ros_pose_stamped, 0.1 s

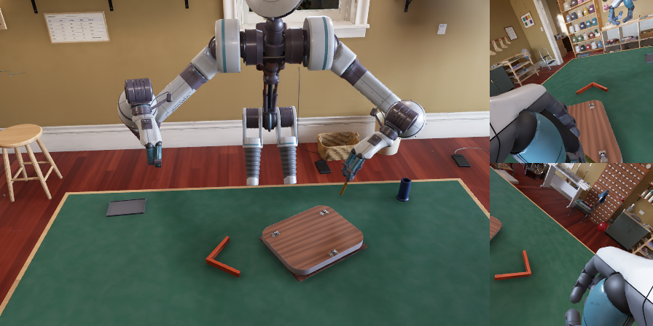R 606 -437 1056, 1 1 -100, 98 22 1, 3, tips 24 42 133, 27 75 135, 9 55 93. L 581 245 976, -7 -28 -96, -67 72 -16, 22, tips 26 -38 153, 34 -81 154, 8 -80 154. Base. Camera 1793 -144 1795, -85 0 -53, 2 100 -3
right_pose: {position: {x: 0.6058, y: -0.4367, z: 1.0557}, orientation: {x: 0.624, y: 0.781, z: 0.004, w: 0.000}}
right_gripper: {position: 0.0025}
right_thumb: {thumb_x: 0.0241, thumb_y: 0.0417, thumb_z: 0.1331}
right_index: {index_x: 0.0269, index_y: 0.0747, index_z: 0.1350}
right_middle: {middle_x: 0.0089, middle_y: 0.0547, middle_z: 0.0925}
left_pose: {position: {x: 0.5811, y: 0.2451, z: 0.9761}, orientation: {x: 0.354, y: -0.924, z: 0.120, w: 0.085}}
left_gripper: {position: 0.0220}
left_thumb: {thumb_x: 0.0262, thumb_y: -0.0383, thumb_z: 0.1529}
left_index: {index_x: 0.0337, index_y: -0.0812, index_z: 0.1542}
left_middle: {middle_x: 0.0085, middle_y: -0.0802, middle_z: 0.1536}
base: {forward: 0.0000, left: 0.0000, turn_left: 0.000}

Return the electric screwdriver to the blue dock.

right_pose: {position: {x: 0.6056, y: -0.4368, z: 1.0561}, orientation: {x: 0.625, y: 0.781, z: 0.003, w: 0.001}}
right_gripper: {position: 0.0021}
right_thumb: {thumb_x: 0.0241, thumb_y: 0.0421, thumb_z: 0.1332}
right_index: {index_x: 0.0269, index_y: 0.0746, index_z: 0.1350}
right_middle: {middle_x: 0.0089, middle_y: 0.0547, middle_z: 0.0926}
left_pose: {position: {x: 0.5574, y: 0.2953, z: 0.9810}, orientation: {x: 0.399, y: -0.907, z: 0.109, w: 0.078}}
left_gripper: {position: 0.0066}
left_thumb: {thumb_x: 0.0250, thumb_y: -0.0635, thumb_z: 0.1439}
left_index: {index_x: 0.0319, index_y: -0.0677, index_z: 0.1503}
left_middle: {middle_x: 0.0082, middle_y: -0.0695, middle_z: 0.1500}
